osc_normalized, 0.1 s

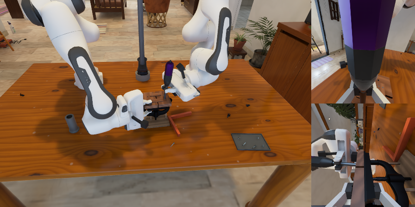R 478 24 133, -40 92 0, 0 -1 -100, 34. L 446 101 208, 40 -91 -3, -91 -40 8, 11. Camera 1118 3 669, -78 6 -63, 7 100 1

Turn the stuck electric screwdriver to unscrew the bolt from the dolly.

[0.000, 0.000, 0.000, 0.000, 0.000, 0.000, 1.00, 0.000, 0.000, 0.000, 0.000, 0.000, 0.000, 1.00]
